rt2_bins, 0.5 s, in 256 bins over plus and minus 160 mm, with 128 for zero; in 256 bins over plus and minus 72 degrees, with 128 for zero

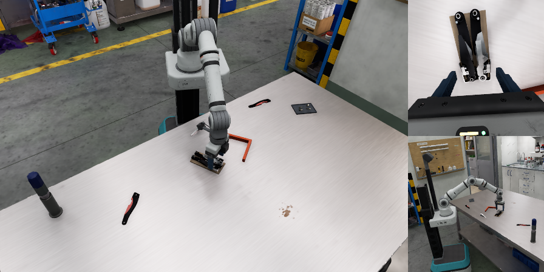R 722 29 44, 0 -1 -100, -75 66 0, 80. Base. Camera 1509 -167 979, -70 13 -70, 16 99 2

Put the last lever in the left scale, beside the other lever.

0 129 127 115 128 128 128 70 128 128 128
